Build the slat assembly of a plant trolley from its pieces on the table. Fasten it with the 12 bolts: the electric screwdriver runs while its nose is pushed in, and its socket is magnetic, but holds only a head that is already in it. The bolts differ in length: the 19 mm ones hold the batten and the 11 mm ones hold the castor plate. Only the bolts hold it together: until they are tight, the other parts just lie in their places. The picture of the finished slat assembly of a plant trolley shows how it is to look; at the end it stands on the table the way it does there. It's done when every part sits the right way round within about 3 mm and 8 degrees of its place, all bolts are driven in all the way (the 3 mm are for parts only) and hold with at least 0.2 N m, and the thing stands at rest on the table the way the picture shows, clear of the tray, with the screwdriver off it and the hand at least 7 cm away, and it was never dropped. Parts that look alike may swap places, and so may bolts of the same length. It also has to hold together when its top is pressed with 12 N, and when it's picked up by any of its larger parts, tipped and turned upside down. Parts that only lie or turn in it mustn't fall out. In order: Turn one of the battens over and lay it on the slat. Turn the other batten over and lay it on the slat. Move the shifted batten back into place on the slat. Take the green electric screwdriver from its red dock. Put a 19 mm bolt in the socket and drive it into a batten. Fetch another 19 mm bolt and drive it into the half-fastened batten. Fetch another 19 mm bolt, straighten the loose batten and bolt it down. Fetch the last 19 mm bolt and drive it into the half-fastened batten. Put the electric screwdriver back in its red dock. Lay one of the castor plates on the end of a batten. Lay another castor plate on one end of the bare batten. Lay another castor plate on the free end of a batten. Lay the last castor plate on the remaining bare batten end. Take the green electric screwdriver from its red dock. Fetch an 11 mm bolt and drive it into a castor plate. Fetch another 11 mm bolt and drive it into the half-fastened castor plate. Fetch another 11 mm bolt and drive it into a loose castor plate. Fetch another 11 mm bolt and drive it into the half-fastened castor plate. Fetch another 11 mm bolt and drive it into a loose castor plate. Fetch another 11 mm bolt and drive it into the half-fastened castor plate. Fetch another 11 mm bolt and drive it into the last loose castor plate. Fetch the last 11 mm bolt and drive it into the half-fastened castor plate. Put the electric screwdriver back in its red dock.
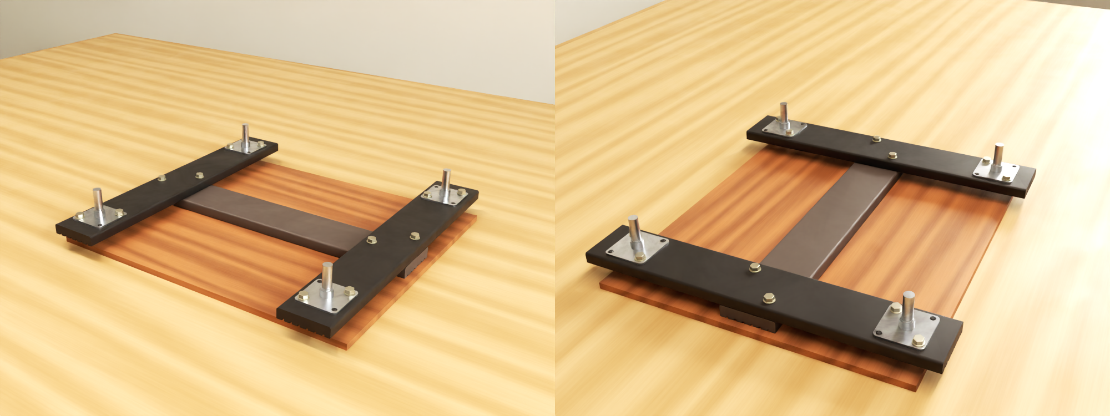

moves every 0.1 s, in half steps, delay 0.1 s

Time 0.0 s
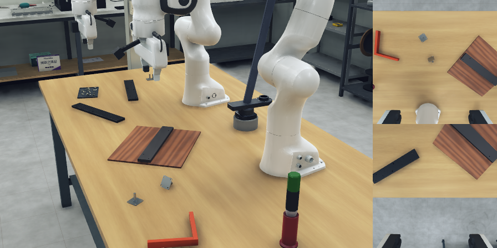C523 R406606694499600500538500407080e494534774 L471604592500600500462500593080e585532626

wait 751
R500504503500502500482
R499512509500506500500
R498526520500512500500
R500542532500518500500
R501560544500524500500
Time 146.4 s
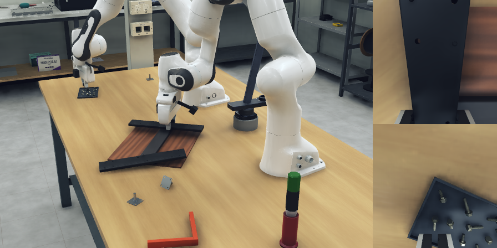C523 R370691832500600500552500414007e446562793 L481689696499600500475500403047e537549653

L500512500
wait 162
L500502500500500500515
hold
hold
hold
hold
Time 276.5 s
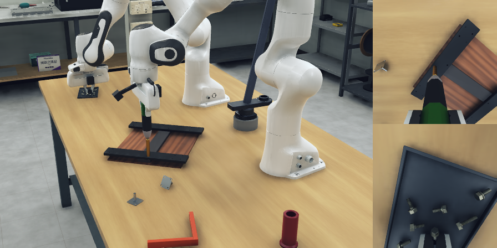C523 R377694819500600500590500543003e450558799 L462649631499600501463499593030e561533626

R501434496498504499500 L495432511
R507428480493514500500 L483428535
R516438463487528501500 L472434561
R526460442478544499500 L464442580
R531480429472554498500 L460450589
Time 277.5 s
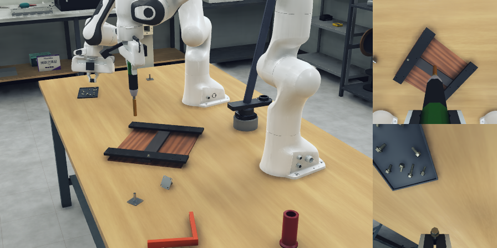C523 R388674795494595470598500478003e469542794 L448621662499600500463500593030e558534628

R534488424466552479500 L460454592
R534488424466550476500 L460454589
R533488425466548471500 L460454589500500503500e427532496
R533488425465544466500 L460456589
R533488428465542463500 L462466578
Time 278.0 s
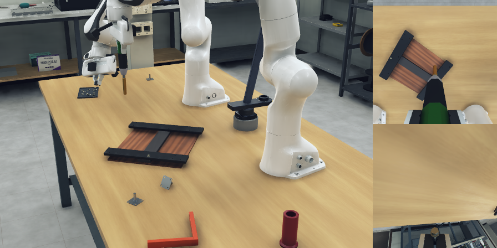C523 R397671774491584446573469439003e475539791 L438609687499600499462500593030e540540626

R534488426466540461500 L474494558
R534488426468538458500 L485516536
R532486427469534454500 L493524517
R531486429470530449500 L497518505
R531486431472526446500
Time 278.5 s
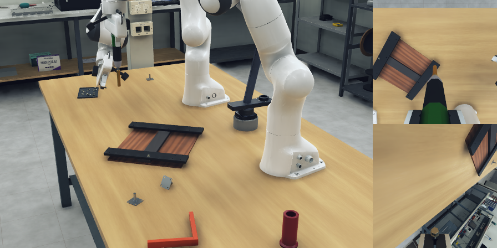C523 R406668754495567426527429435003e477538788 L431608700499600499462500593030e528548629

R533486433473524444500
R533486433474520443500
R533488433478516441500
R531488434479514439500 L500500500
R530486436482510439500
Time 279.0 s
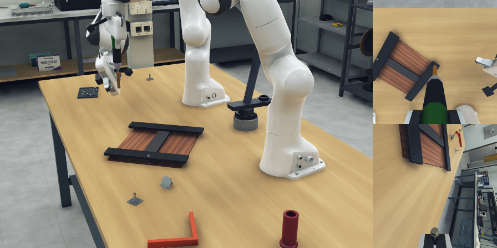C523 R414664736507547412471416453003e474539787 L431609700498600500462500593030e528548629

R529488437483506437500
R529486437484504435500
R529488437486502436500
R529488437488500438500
R529488437489496436500
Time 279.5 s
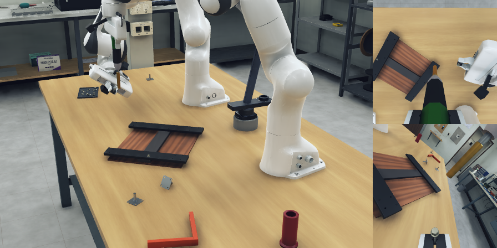C523 R423660719523525406424443467003e467543786 L431609700498600500462500593030e528548629

R530488440492494435500
R527490443494492439500e461530500
R526490450496492451500
R517494465497492466500
R508496481499496480500
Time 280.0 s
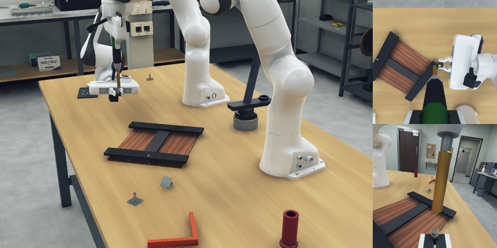C523 R430658703536502407407491464003e457550784 L431610700498600500462500593030e528548629

R503498492499498492500
hold
hold
hold
hold
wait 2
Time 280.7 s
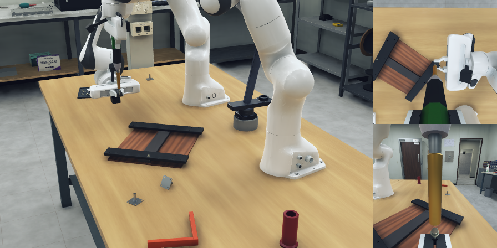C523 R432657700538498407407499462003e455552784 L431610700498600500462500593030e528548629

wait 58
L500500500
L501506498
L502512497
L501512498
L500506500
L500504500
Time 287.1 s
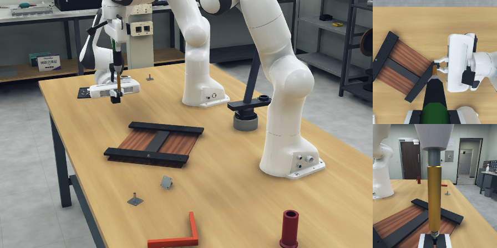C523 R432657700538498407407499462003e455552784 L431612700498600500462500593030e528548628

L499504502
L498502503
L499502504
L499502504
L499500504
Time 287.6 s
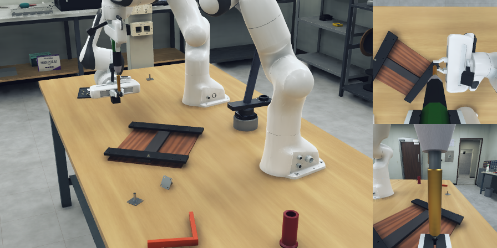C523 R432657700538498407407499462003e455552784 L431613701498600500462500593030e527548629

hold
hold
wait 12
R500500500504500501500 L500500500
R500500500509500504500 L501500498
R500498500513500506500 L501500498
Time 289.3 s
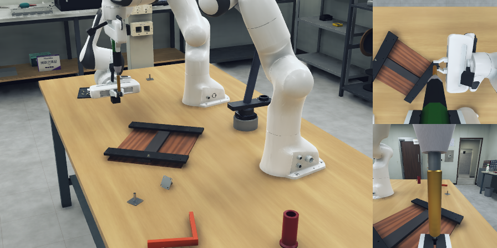C523 R431657700538499407407500462003e455552784 L431613701498600499462500593030e527549629

R499498502514500505500 L501502498
R499498502514500505500
R497498500511500505500 L500506500
L500508500
R500498500 L500510500
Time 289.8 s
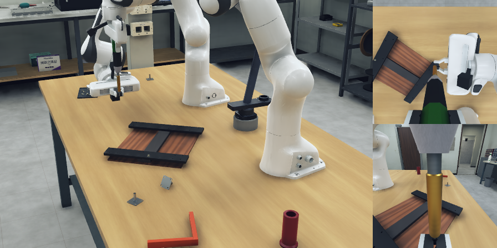C523 R431657700537512408407499462003e461547782 L431613701498600499462500593030e527548629

R500498500500500500500 L500510500
L500510500
hold
hold
L502502501
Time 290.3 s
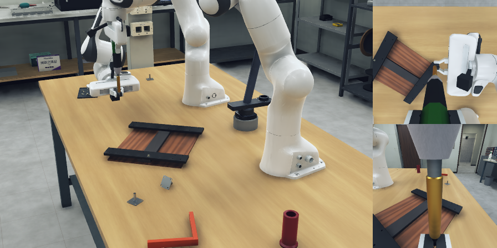C523 R431657701537513408407499462003e462547782 L431614701498600499462500593030e527548629

L502498501
L502498501
hold
hold
hold
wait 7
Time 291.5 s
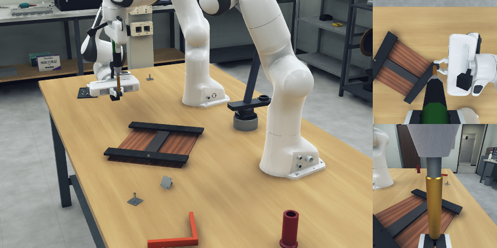C523 R431657701537513408407499462003e462547782 L431613701498600499462500593030e527548629

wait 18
R500500500500500500514
R500500500500500500513
hold
hold
R499498504 L498494499
R494498515 L500488500
